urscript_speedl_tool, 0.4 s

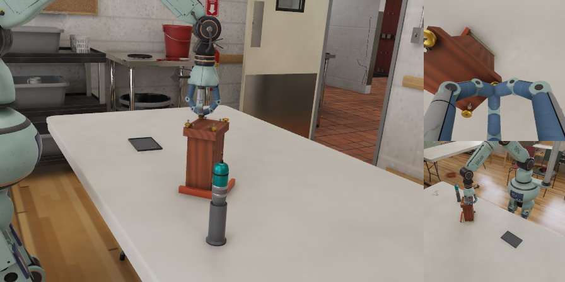R -14 287 1191, 0 100 0, 13 0 99, 0, tips 0 -7 133, 8 4 132, -5 2 132. Base. Camera 494, 2 29 96, 100 -6 0

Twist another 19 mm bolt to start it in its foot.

speedl(in_tool([0.000, 0.000, 0.002, 0.00, 0.00, 1.90]), a=5)
rq_move(255)
set_thumb([0.000, 0.000, 0.000])
set_index([0.000, 0.000, 0.000])
set_middle([0.000, 0.000, 0.000])
set_base([0.000, 0.000, 0.000])
